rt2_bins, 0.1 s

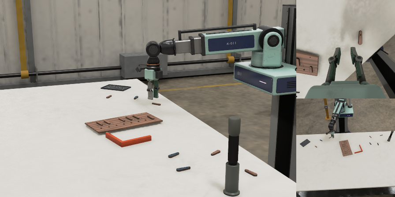R 568 -159 61, 0 0 -100, -85 -53 0, 30. Base. Camera 1271 1816 601, -31 -91 -26, -95 33 -1

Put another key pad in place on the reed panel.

0 123 123 123 128 128 131 177 128 128 128
